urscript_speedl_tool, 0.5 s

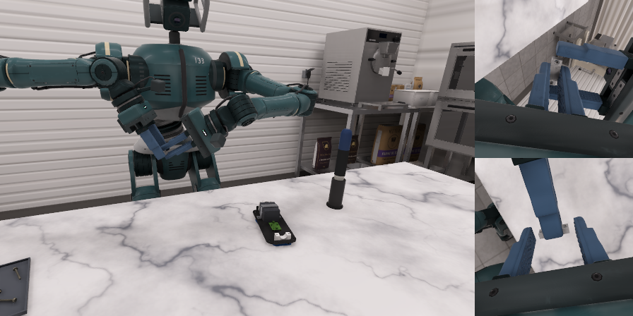R -179 192 636, 50 86 4, 7 0 -100, 48. L -165 194 637, -86 50 -6, -50 -87 -4, 11. Base. Camera 373, 1 31 95, 100 -4 0

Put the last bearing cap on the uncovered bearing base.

speedl(in_tool([-0.001, -0.002, -0.069, 0.00, -0.09, -0.03]), a=5) # right
rq_move(143) # right
speedl(in_tool([0.001, -0.003, -0.009, 0.01, 0.00, -0.01]), a=5) # left
rq_move(255) # left
set_base([0.000, 0.000, 0.000])
